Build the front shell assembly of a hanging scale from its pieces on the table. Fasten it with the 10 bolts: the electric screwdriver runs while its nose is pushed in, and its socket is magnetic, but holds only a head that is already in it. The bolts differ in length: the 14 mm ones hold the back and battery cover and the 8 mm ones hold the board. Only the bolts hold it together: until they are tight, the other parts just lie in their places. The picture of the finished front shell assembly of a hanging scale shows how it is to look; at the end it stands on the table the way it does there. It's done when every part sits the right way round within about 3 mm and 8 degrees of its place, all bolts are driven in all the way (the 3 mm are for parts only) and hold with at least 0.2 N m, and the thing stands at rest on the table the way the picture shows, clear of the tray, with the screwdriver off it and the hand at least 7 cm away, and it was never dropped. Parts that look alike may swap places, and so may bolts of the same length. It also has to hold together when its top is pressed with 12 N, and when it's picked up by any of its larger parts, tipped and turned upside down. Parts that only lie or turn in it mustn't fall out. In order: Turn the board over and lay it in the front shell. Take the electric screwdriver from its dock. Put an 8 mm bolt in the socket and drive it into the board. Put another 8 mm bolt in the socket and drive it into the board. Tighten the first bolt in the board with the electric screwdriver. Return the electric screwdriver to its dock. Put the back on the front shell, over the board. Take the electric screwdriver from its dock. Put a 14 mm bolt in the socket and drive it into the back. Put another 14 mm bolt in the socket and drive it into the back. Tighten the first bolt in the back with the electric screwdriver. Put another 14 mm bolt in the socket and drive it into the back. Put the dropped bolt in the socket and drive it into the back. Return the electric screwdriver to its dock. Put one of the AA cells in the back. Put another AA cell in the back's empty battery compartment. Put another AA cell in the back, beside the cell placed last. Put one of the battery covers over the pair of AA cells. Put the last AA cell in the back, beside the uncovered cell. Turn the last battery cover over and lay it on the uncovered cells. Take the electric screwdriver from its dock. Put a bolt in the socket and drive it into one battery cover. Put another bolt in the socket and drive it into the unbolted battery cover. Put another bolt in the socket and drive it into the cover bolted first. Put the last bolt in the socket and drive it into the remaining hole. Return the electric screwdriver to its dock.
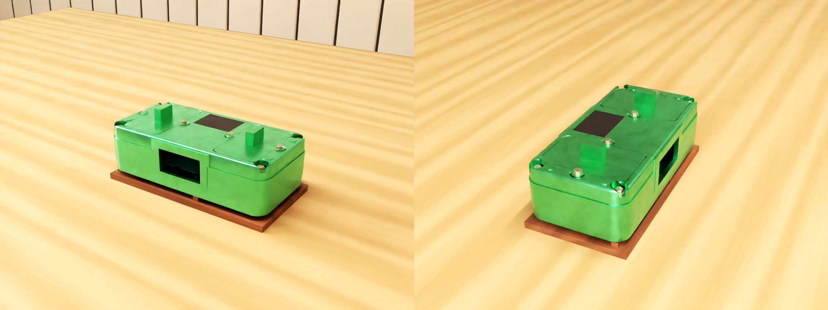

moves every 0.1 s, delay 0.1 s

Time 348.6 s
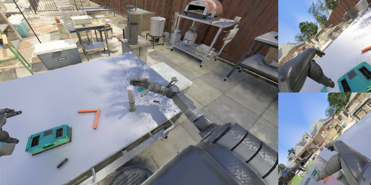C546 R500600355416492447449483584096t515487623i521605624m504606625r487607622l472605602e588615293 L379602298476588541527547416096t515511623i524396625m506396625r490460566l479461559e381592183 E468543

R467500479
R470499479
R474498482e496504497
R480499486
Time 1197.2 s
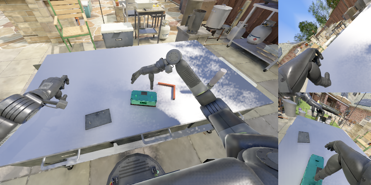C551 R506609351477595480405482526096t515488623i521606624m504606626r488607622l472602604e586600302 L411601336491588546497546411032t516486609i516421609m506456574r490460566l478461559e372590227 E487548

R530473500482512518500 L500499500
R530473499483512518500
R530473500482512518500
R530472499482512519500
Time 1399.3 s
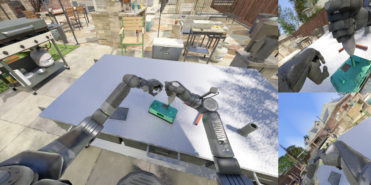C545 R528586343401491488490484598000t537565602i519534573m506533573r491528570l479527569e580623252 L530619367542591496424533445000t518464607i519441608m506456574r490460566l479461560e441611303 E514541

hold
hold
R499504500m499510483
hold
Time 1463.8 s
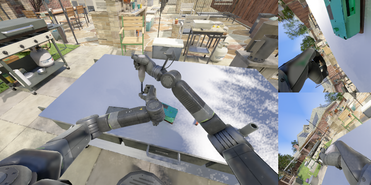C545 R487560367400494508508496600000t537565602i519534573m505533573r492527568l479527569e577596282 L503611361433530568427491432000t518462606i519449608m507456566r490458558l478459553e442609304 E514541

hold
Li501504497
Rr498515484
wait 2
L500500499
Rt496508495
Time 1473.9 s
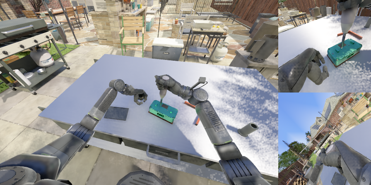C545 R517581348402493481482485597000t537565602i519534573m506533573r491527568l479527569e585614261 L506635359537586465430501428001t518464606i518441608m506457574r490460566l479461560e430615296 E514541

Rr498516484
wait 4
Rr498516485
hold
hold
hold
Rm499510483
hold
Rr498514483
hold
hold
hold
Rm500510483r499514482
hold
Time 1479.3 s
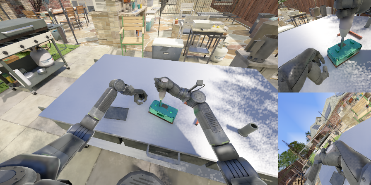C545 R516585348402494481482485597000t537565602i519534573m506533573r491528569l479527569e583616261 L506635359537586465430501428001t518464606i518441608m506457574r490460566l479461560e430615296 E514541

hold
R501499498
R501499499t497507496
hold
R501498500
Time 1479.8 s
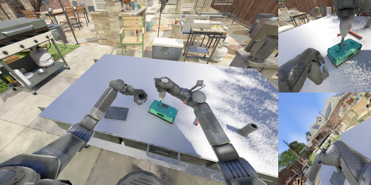C545 R516585348402494481482484597000t537565602i519534573m506533573r491528569l479527569e583616261 L506635359537586465430501428001t518464606i518441608m506457574r490460566l479461560e430615296 E514541

hold
hold
R500498499
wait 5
Re475511498
hold
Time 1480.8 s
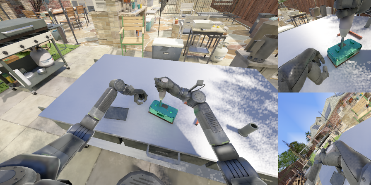C545 R516585348402493481482485597000t537565602i519534573m506533573r491528569l479527569e583616261 L506635359537586465430501428001t518464606i518441608m506457574r490460566l479461560e430615296 E514541

hold
Rt498507495
hold
hold
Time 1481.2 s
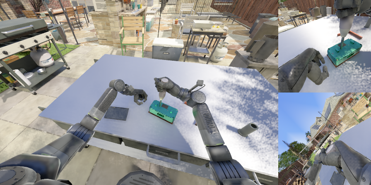C545 R516585348402493481482485597000t537565602i519534573m506533573r491528569l479527569e577619261 L506635359537586465430501428001t518464606i518441608m506457574r490460566l479461560e430615296 E514541

hold
hold
hold
Rt497507497
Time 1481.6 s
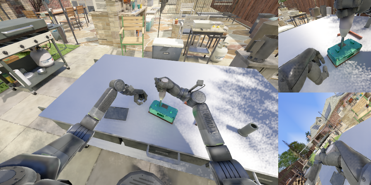C545 R516585348402493481482485597000t537566601i519534573m506533573r491528569l479527569e577619261 L506635359537586465430501428001t518464606i518441608m506457574r490460566l479461560e430615296 E514541

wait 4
Rr498516485
hold
hold
Rt497508495
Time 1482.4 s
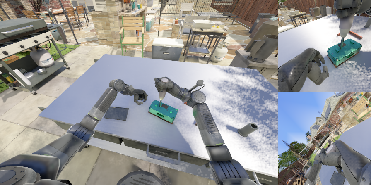C545 R516585348402493481482485597000t537565602i519534573m506533573r491528569l479527569e577619261 L506635359537586465430501428001t518464606i518441608m506457574r490460566l479461560e430615296 E514541

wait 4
Rr498514483
Rt496508495
hold
R500501498500500500500
R500504498
R499506499
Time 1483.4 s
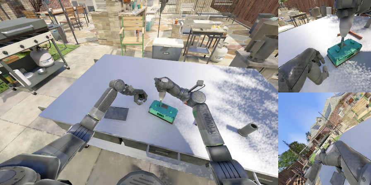C545 R516585348402493481482484597000t537565602i519534573m506533573r491529570l479527569e577619261 L506635359537586465430501428001t518464606i518441608m506457574r490460566l479461560e430615296 E514541

R499505499499500501500t497508495r499514482
hold
R500504499499500502500
hold
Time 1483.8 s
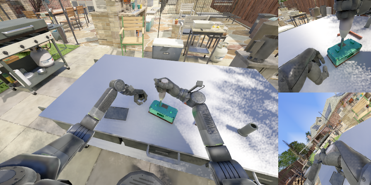C545 R516586348402494481482484597000t537565602i519534573m506533573r492528570l479527569e577619261 L506635359537586465430501428001t518464606i518441608m506457574r490460566l479461560e430615296 E514541

hold
hold
Rr498515483
R500504499
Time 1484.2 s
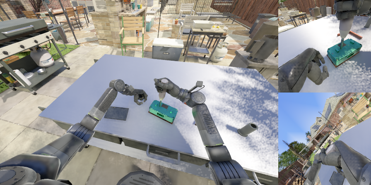C545 R516586348402494481482484597000t537565602i520534573m506533573r492528568l479527569e577619261 L506635359537586465430501428001t518464606i518441608m506457574r490460566l479461560e431615296 E514541

hold
R500503499r498515484
hold
R500503499
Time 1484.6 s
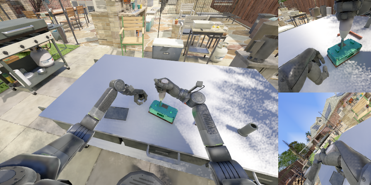C545 R516586348402493481482484597000t537565602i520534573m506533573r492528568l479527569e577619261 L506635359537586465430501428001t518464606i518441608m506457574r490460566l479461560e431615296 E514541

hold
R500504499
hold
hold
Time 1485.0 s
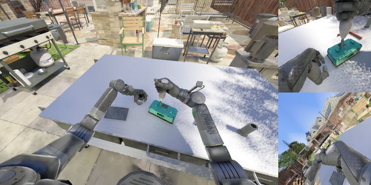C545 R516587348402493481482484597000t537565602i520534573m506533573r492528568l479527569e577619261 L506635359537586465430501428001t518464606i518441608m506457574r490460566l479461560e431615296 E514541

R500503499499500502500m499510483r497515484
hold
hold
Rr498516485
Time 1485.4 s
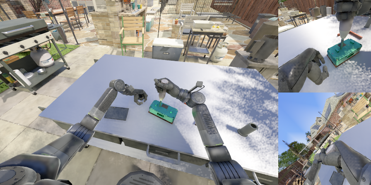C545 R516587348402493481482484597000t537565602i519534573m505533573r491528569l479527569e577619261 L506635359537586465430501428001t518464606i518441608m506457574r490460566l479461560e431615296 E514541

Re479508498
hold
hold
R499503499m500510483
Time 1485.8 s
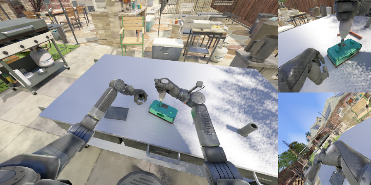C545 R517587348402493481482484597000t537565602i519534573m505533573r491528569l479527569e572620260 L506635359537586465430501428001t518464606i518441608m506457574r490460566l479461560e431615296 E514541

R500504499
hold
hold
hold
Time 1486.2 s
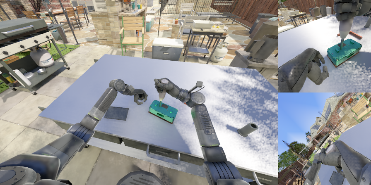C545 R516587348402493481482484597000t537565602i519534573m505533573r491528569l479527569e572620261 L506635359537586465430501428001t518464606i518441608m506457574r490460566l479461560e431615296 E514541

R499504499
hold
hold
hold
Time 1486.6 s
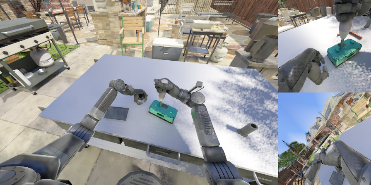C545 R516587348402493481482484597000t537565602i519534573m505533573r491528569l479527569e572621261 L506635359537586465430501428001t518464606i518441608m506457574r490460566l479461560e431615296 E514541

R500504499
hold
hold
hold
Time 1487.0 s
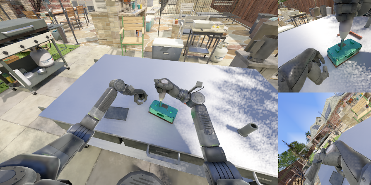C545 R516587348402493481482484597000t537565602i519534573m505533573r491528569l479527569e572621261 L506635359537586465430501428001t518464606i518441608m506457574r490460566l479461560e431615296 E514541

hold
hold
R500504499
hold
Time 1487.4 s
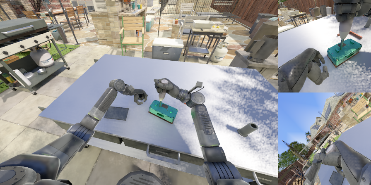C545 R516587348402493481482484597000t537565602i519534573m505533573r491528569l479527569e572621260 L506635359537586465430501428001t518464606i518441608m506457574r490460566l479461560e431615296 E514541

Rt497507495
hold
hold
R499504499
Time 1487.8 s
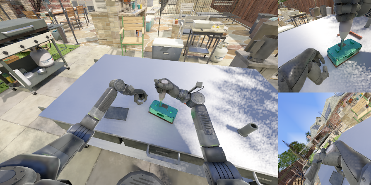C545 R517587348402493481482484597000t537566601i519534573m505533573r491528569l479527569e572621260 L506635359537586465430501428001t518464606i518441608m506457574r490460566l479461560e431615296 E514541

hold
hold
hold
hold
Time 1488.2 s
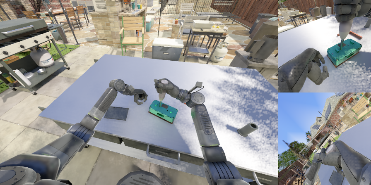C545 R516587348402493481482484597000t537566601i520534573m505533573r491528569l479527569e572621261 L506635359537586465430501428001t518464606i518441608m506457574r490460566l479461560e430615296 E514541

R500504499t498507497
hold
hold
Rt497507496
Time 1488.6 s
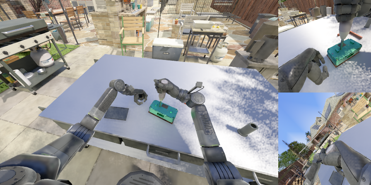C545 R516587348402494481482484597000t537565602i520534573m505533573r491528569l479527569e572621260 L506635359537586465430501428001t518464606i518441608m506457574r490460566l479461560e431615296 E514541

hold
hold
Re479506498
hold
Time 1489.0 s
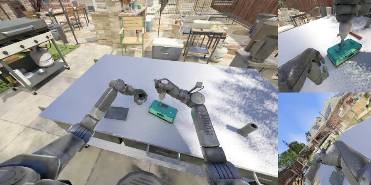C545 R516587348402494481482484597000t537565602i520534573m505533573r491528569l479527569e572621260 L506635359537586465430501428001t518464606i518441608m506457574r490460566l479461560e431615296 E514541

R499503499t497508495
R499501499r498516485e503501499
R500499500499500501500i501510480
R502498502498500502500e508497501
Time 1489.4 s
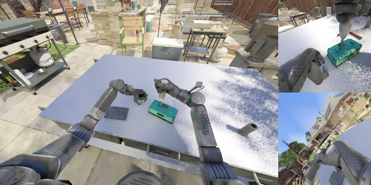C545 R516587348402494481482484597000t537565602i520534573m505533573r491528569l479527569e568621261 L506635359537586465430501428001t518464606i518441608m506457574r490460566l479461560e431615296 E514541

R505498506495500503500e508495503
R508499512492500506500e511492507
R511499517489500508500t497508495e512490509
R513499519488500508500e514488510
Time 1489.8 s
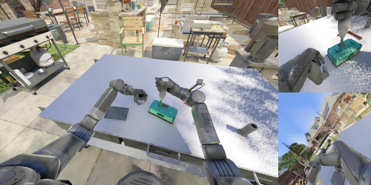C545 R519586352402488482483491598000t537565602i519534573m505533573r491528569l479527569e572619262 L506635359537586465430501428001t518464606i518441608m506457574r490460566l479461560e431615296 E514541

R513500519488500508500i502510480e510489510
R513501519487501508500
R512502518488501508500t496508495
R510502513491500506500
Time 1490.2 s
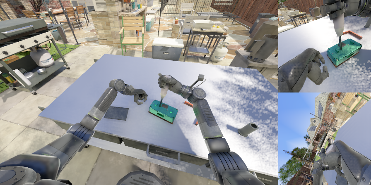C545 R524585360404475485483506598000t537565602i519534573m505533573r491529570l479527569e576615266 L506634359537586465430501428001t518464606i518441608m506457574r490460566l479461560e430615296 E514541

R506501507495500504500
R502500502r498514483
R500499500499500501500
hold
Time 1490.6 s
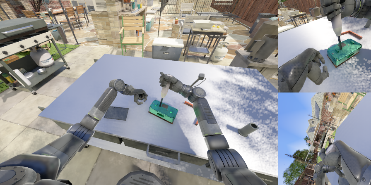C545 R526585363406469487483512598000t536565602i519534573m505533573r491529570l479527569e576613268 L506634359537586465430501428001t518464606i518441608m506457574r490460566l479461560e430615296 E514541

hold
hold
Rr499514482
Rt497507495
